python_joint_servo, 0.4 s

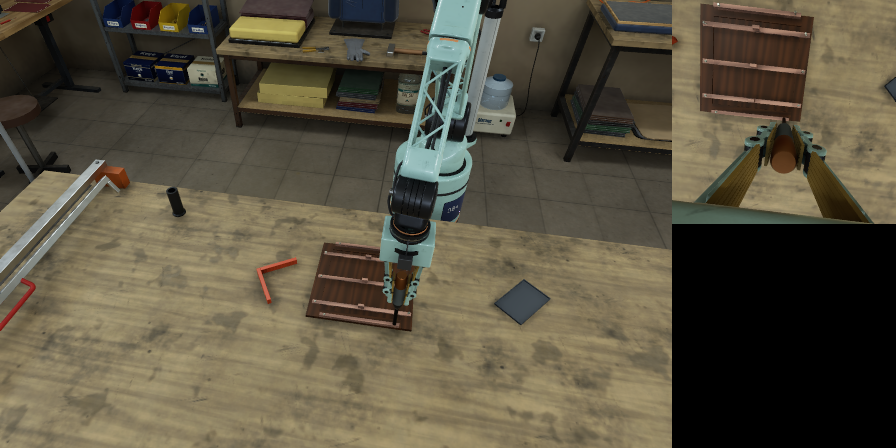R joints 58 30 109 0 42 -7, 406 -596 162, 0 0 -100, 77 64 0, 30. Torso joints 10. Base. Camera 856 -1169 1120, -56 45 -70, 63 78 0
arm.servo_j([1.006, 0.516, 1.900, -0.004, 0.725, -0.129])
arm.gripper.move(0.030)
torso.move(0.010)
base.move(0.000, 0.000, 0.000)

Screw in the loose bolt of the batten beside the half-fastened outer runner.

arm.servo_j([1.005, 0.516, 1.902, -0.007, 0.722, -0.125])
arm.gripper.move(0.000)
